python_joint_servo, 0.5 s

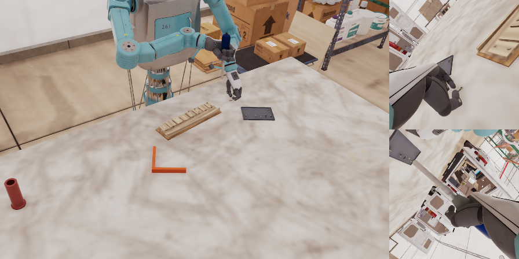R joints 77 25 -88 121 -15 -61 -4, 539 33 313, 100 -5 -4, 5 100 -1, 0, tips 37 63 103, 19 34 73, 5 33 72. L joints 21 29 -42 114 4 -77 47, 450 152 11, -1 0 -100, -100 3 1, 0, tips 17 -36 106, 18 -58 108, 7 -44 73. Torso joints 291. Base. Camera 1548 -922 1060, -61 47 -64, 57 82 6
right.servo_j([1.353, 0.431, -1.540, 2.106, -0.260, -1.069, -0.078])
right.gripper.move(0.000)
right.move_thumb(0.037, 0.063, 0.103)
right.move_index(0.019, 0.034, 0.073)
right.move_middle(0.005, 0.033, 0.072)
left.servo_j([0.372, 0.503, -0.735, 1.997, 0.074, -1.350, 0.818])
left.gripper.move(0.000)
left.move_thumb(0.017, -0.036, 0.106)
left.move_index(0.018, -0.058, 0.108)
left.move_middle(0.007, -0.044, 0.073)
torso.move(0.291)
base.move(0.000, 0.000, 0.000)

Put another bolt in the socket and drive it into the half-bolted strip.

right.servo_j([1.355, 0.431, -1.537, 2.108, -0.251, -1.070, -0.078])
right.move_thumb(0.035, 0.066, 0.102)
right.move_index(0.022, 0.047, 0.056)
right.move_middle(0.005, 0.044, 0.057)
left.servo_j([0.361, 0.494, -0.745, 1.945, 0.060, -1.290, 0.815])
left.move_index(0.018, -0.058, 0.107)
left.move_middle(0.007, -0.044, 0.074)
